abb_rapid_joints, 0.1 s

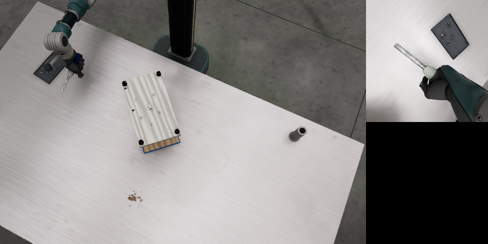R joints 27 30 -17 94 46 -110 108, 512 -180 64, -6 71 -70, 2 -70 -72, 0, tips 35 64 102, 20 38 68, 6 36 67, -10 33 63, -22 31 60. Torso joints 695. Base. Camera 885 477 1310, -28 -13 -95, -44 90 1
MoveAbsJ [26.8,29.6,-17.1,94.2,45.8,-110.0,108.3], vmax, fine, tool0;
g_MoveTo 0.0;
Set_thumb [35.1,64.1,102.3];
Set_index [19.9,37.8,67.7];
Set_middle [6.0,36.4,67.5];
Set_ring [-9.7,32.6,62.8];
Set_little [-22.0,31.4,60.3];
Set_torso [695.3];
Set_base [0.0,0.0,0.0];

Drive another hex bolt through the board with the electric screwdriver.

MoveAbsJ [26.6,33.9,-19.0,93.8,51.4,-110.7,120.8], vmax, fine, tool0;
Set_thumb [34.5,65.4,101.4];
Set_index [20.4,44.7,57.6];
Set_middle [5.7,44.4,60.0];
Set_ring [-11.0,41.8,54.1];
Set_little [-22.1,42.3,48.1];
